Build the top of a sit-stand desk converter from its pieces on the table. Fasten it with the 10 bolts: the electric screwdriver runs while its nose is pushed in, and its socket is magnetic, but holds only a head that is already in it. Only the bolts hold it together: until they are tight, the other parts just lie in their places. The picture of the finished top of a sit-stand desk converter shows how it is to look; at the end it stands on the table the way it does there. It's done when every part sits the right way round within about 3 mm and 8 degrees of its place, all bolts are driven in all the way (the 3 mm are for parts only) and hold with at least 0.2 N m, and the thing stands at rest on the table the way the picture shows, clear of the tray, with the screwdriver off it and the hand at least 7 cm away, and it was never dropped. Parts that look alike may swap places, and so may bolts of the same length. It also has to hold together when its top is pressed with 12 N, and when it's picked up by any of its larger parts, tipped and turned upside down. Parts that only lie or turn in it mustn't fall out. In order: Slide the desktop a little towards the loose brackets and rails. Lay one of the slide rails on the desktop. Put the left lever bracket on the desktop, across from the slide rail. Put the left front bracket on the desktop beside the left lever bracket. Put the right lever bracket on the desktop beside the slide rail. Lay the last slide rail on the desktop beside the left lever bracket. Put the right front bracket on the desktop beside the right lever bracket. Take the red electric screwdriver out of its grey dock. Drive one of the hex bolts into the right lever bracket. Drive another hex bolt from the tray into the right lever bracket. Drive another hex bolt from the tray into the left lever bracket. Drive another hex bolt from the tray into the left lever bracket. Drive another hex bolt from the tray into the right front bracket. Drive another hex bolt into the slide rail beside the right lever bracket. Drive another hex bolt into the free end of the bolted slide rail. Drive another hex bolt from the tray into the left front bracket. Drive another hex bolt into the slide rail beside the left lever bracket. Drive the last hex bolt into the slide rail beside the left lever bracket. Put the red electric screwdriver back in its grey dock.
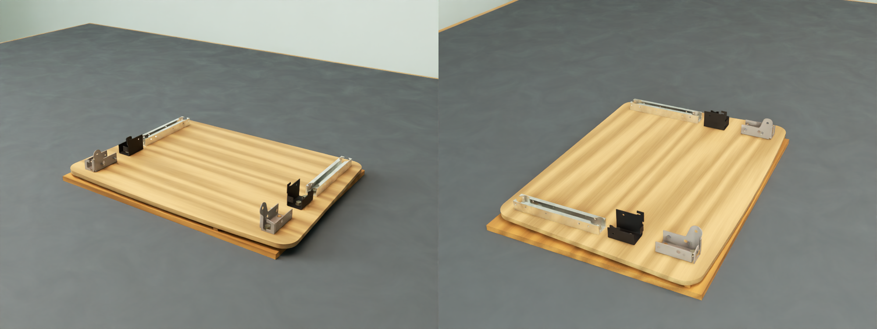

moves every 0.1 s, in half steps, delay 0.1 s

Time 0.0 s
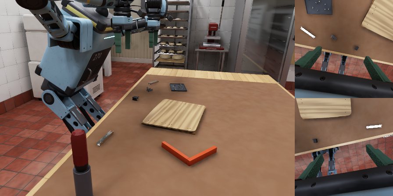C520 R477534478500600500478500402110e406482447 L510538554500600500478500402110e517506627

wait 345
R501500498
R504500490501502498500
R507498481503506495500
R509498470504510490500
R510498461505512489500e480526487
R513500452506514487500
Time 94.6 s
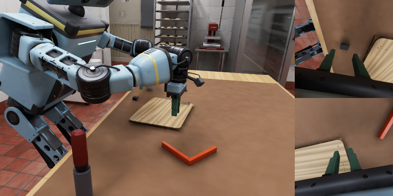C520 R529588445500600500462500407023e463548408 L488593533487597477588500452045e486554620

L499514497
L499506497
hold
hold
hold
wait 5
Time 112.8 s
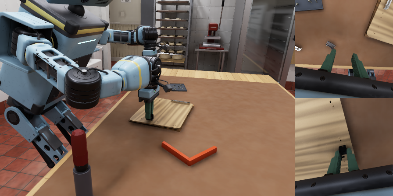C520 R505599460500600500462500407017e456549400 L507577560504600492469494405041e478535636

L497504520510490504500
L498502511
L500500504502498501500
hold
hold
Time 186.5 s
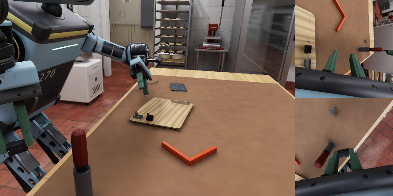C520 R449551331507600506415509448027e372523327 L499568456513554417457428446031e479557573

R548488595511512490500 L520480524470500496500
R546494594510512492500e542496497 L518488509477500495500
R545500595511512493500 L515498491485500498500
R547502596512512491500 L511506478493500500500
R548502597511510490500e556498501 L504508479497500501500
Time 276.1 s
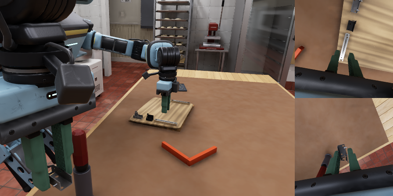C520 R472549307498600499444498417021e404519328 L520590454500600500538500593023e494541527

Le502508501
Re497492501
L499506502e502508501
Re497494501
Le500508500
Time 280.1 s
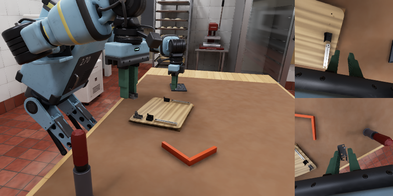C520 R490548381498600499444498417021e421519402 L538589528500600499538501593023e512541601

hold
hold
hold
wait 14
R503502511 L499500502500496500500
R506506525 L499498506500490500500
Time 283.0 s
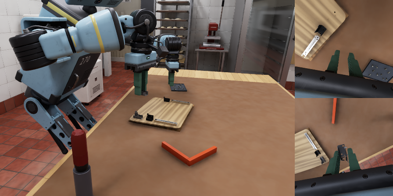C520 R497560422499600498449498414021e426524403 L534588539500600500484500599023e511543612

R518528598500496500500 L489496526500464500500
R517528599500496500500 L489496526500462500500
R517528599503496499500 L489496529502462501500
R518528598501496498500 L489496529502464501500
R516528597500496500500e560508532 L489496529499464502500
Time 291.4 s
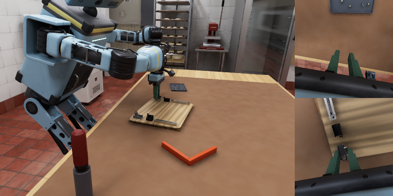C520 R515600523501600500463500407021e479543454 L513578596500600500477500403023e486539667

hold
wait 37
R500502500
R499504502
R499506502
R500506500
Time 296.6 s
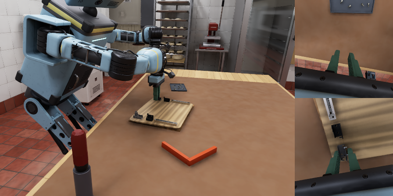C520 R515603523501600500463500407021e479544454 L513578596500600500477500403023e486539667

hold
hold
hold
hold
hold
hold
hold
hold
hold
hold
hold
hold
hold
hold
hold
hold
hold
hold
hold
hold
hold
hold
hold
hold
hold
hold
hold
hold
hold
hold
hold
hold
hold
hold
hold
hold
hold
hold
R500502500500500500510
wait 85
R500496500
R500488500
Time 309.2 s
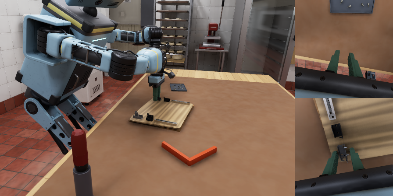C520 R515603523501600500463500407031e479544454 L513578596500600500477500403023e486539667

R500476500
R498464496
R495452485500502500500e499470486
R493446473500504500529
R487450457500508500500
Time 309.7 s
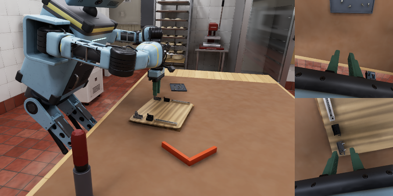C520 R514593521501600500462500408031e479540453 L513578596500600500477500403023e486539667

R480460436499512502500
R476468420500514500500
R471474410500516500500e455484421
R470478404499516502500
R472478401499516502500
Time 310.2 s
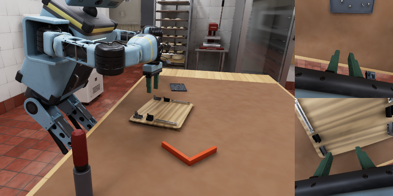C520 R507583498501600500449500414060e467534431 L513579596500600500477500403023e486539667

R472474403500516500500
R471474405500518500500e432482435
R471474405499518502500
R472476403499516502500
R473480402499516502500
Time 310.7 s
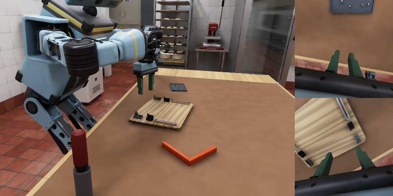C520 R500577474501600500437500422060e452531417 L513578596500600500477500403023e485538667

R473478399500518500500
R472476401500518500500e419482460
R471474402499516502500
R472474403499516502500
R472478403500518500500
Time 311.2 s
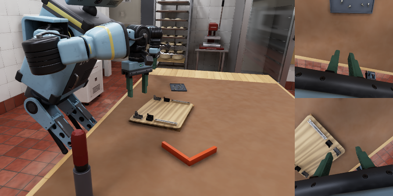C520 R492570447501600500426500433060e431527405 L513578596500600500477500403023e485538667

R472478403500518500500
R471478405499516502500
R473476406499516502500
R475474407500518500500
R474474404500518500500
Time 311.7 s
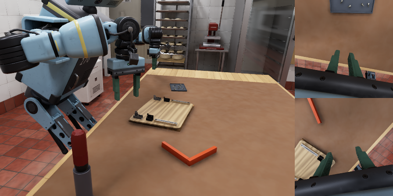C520 R484564420500600500416500446060e413525400 L513578596500600500477500403023e485538667

R472476401500516500500
R471476402500516500500
R471476405497518501500
R472476403497518501500
R472476403500516500500
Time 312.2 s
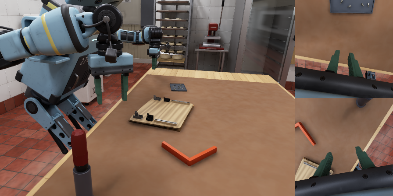C520 R476556391500600500407500462060e402524400 L513578596500600500477500403023e485538667

R472476403500516500500
R471478402499518502500
R473478402497518501500
R476480408497516501500e521486501
R478488421497512501500 Le503504499
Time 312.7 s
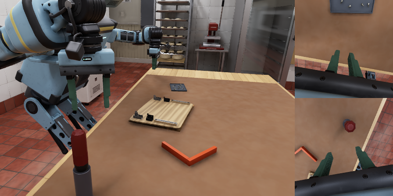C520 R468550364500600501403500478060e405522400 L513578596500600500477500403023e485538667

R482498437497510501500e518492502
R488508458499508502500 Le501506498
R496508476498504499500e504492500
R498512492
R501502498
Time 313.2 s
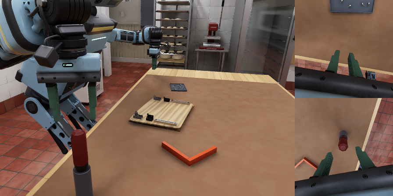C520 R465551354500600500401500483060e408521400 L513578596500600500477500403023e485538667

hold
hold
hold
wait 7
R500504500
R500512500
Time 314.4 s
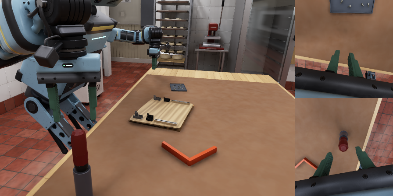C520 R465551354500600500401500483060e408521400 L513578596500600500477500403023e485538667

R497522501
R499536502
R502552501
R503564502
R502570501500500500484
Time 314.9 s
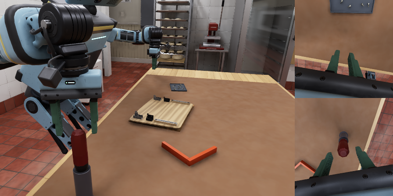C520 R465561355500600500401500483060e405523400 L513578596500600500477500403023e485538667

R502566501
R502558501
R500546500
R500534500
R500522500
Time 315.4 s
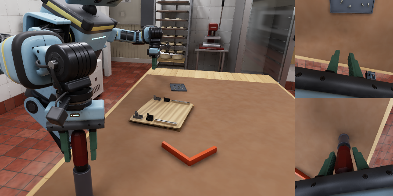C520 R465577355499600500401499483044e403526400 L513578596500600500477500403023e485538667

R501514498
hold
R500502500
R500502500500500500460
R500502500500500500460
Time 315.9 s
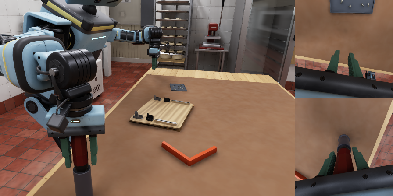C520 R465579355500600500401500483044e403527400 L513578596500600500477500403023e485538667

R500502500500500500462
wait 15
R500498500
R500490500
R500474500
R500458500
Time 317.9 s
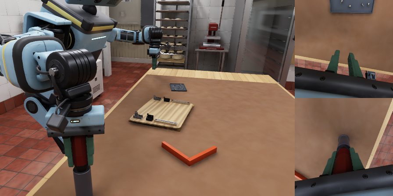C520 R465579355500600500401499483031e403527400 L513578596500600500477500403023e485538667

R500442500
R500428500
R500420500
R502416501
R503416507500498500500e522476502
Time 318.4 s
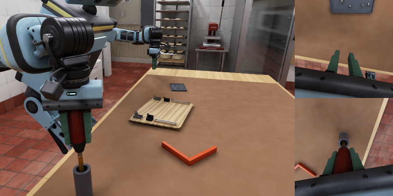C520 R465563354500600500401500483031e405524400 L513578596500600500477500403023e485538667

R506420513502496501500 Le501500498
R508438529503490499500e513482501
R515456549504484500500 Le503506499
R521472569505478499500e488486500
R527490587507472500500 Le501506498
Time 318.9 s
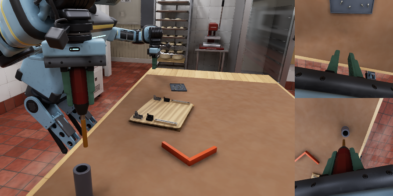C520 R467544361500600502403501476031e409520400 L514578596501600500477500403023e485537667

R532494597508468498500e488494500
R533504603510466499500
R534500605511466497500
R531504606510468499500
R533502607511468497500
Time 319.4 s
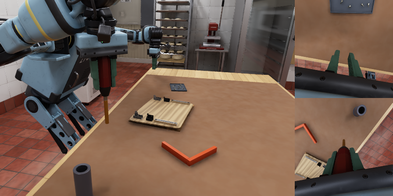C520 R476543387500600509414504449031e408520400 L513578596500600500477500403023e485537667

R533502607511466497500e522498502
R532506604509466496500 Le503508499
R533508603510468495500e530500504
R533508603510468495500 Le503504499
R533500603511468493500e538494507
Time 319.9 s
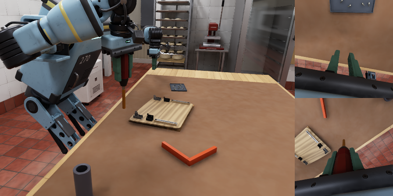C520 R484545415498599516434511426031e415521401 L513579596500600500477500403023e485537667

R532504604510468495500
R532494604510468492500
R531504603510468495500
R531502599511468493500e555500517
R528502599510468492500
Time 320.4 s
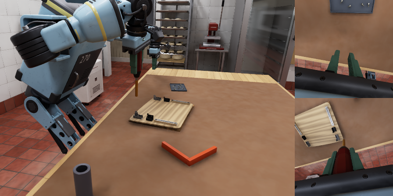C520 R493546443498597525460522411031e428521404 L513578596500600500477500403023e485537667

R529498602511468490500
R532496601511468490500
R533502600511470490500
R533502600509470489500e561502538
R533500600510470487500
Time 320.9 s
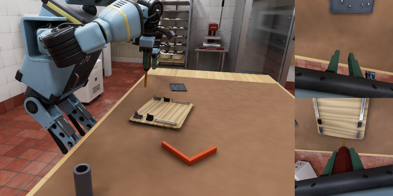C520 R502546471497594533491532406031e445522411 L513578596500600500477500403023e485538667

R530500600512470488500
R528502597511470490500
R526498584508474491500
R521500569507480493500e540500538
R514500546506486494500
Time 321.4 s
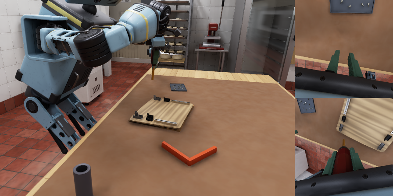C520 R510547497495592540520540411031e461524424 L513578596500600500477500403023e485537667

R508498526502492497500
R503496511
R501500503
hold
hold
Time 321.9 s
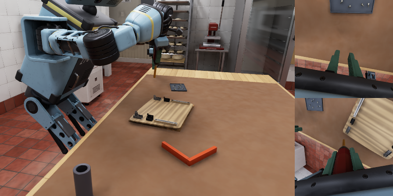C520 R512547504495591541528541413031e465524429 L513578596500600500477500403023e485538667

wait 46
L500500500500500500505
L509502501502504501500
L518506502502510501500
L531514503502518501500
L544520506501524503500
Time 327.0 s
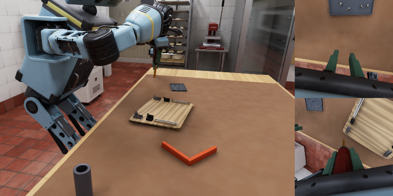C520 R512547504495591541528541413031e465524429 L516579596500600501472501404028e486538666

L557524507502530504500
L566526507502536504500
L570528508502536504500
L570528508502536504500
L567528506503536502500
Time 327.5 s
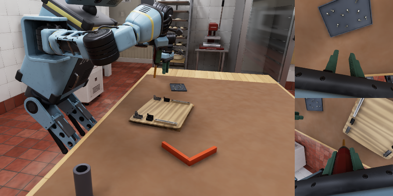C520 R512547504495591541528541413031e465524429 L535587599495600504441500419028e492542658

L560530506503532502500
L546534505502526501500
L531538503502520501500
L515536502502512501500
L504530500e499504497
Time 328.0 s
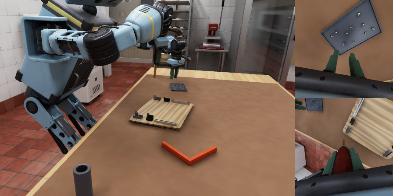C520 R512547504495591541528541413031e465524429 L546596600494600507425500434028e496544652

L500520500
L500510500
hold
L500502500
hold
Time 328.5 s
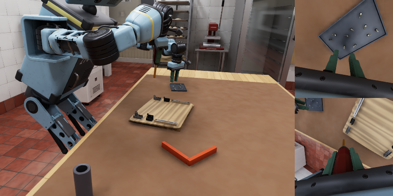C520 R512547504495591541528541413031e465524429 L546600600494600507425500434028e496545652

hold
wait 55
L500500500500500500480
hold
L500504500500496500500
L500506500500492500500
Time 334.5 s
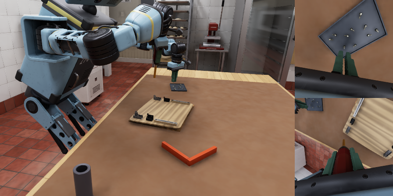C520 R512547504495591541528541413031e465524429 L546600600494600507425500434006e496545652

L500510500500490500500
L500512500500490500500
L500514500500488500500
L502514501500488500500
L502514501500490500500
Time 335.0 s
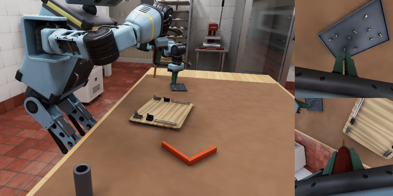C520 R512547504495591541528541413031e465524429 L546603600493600506432500427006e496547651

L500512500
L498512499500496500500
L498510499
L499508502
L499506502
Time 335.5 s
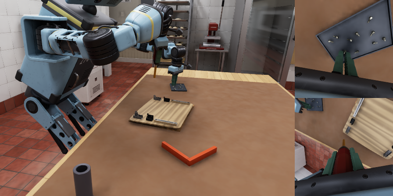C520 R512547504495591541528541413031e465524429 L546606600493600506435500424006e496548651

hold
L499506502500500500500
L499506502500500500494
hold
hold
hold
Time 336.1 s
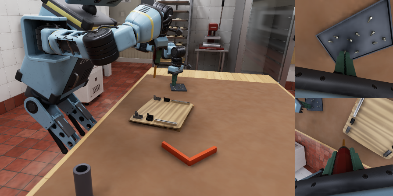C520 R512547504495591541528541413031e465524429 L546606600494600506435500424001e495548651

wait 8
L499504502
R503500511 L499502502
R506502525 L498496499
R508508540 L498482499
R509512550 L498464496498502499500
R511514551 L494456487494506499500
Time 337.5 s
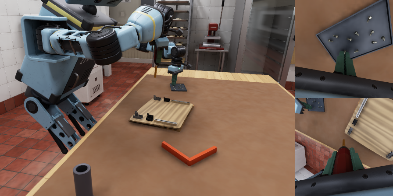C520 R513548509495591541528541413031e468524432 L546605599493600506436500424001e496548651

R510514546 L488456474490508496500
R506512529 L479464457484514495500
R502508513 L473474444478518494500
L467484435475522494500e492500509
L463488430474524493500
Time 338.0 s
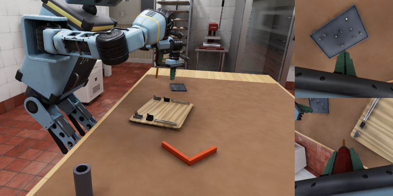C520 R515552519495591541528541413031e472525439 L541594589498600492426493433001e494546654

L464490429473524491500
L464492429471522489500
L464490429471522489500
L463490430471522489500
L464490433473522486500
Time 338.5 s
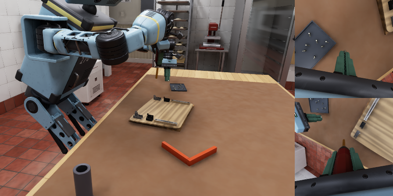C520 R515552519495591541528541413031e472525439 L531591569503594467412486454001e492550654

L465488434474522484500
L465486431473522483500e498514496
L463486430474520482500
L463486430475520483500
R500498500 L465486431475518483500
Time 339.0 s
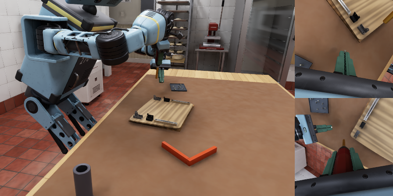C520 R515552519495591541528541413031e472526438 L522588552507584446404491473001e492554653

L469488439479516485500
L474488447484512488500
L482490461490508494500
L491494473495504497500
L497496486497502498500
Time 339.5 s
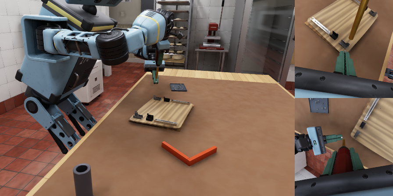C520 R515552519495591541528541413031e472526439 L514585537509573432401500487001e492560648

hold
hold
hold
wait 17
R499500502
R500506504
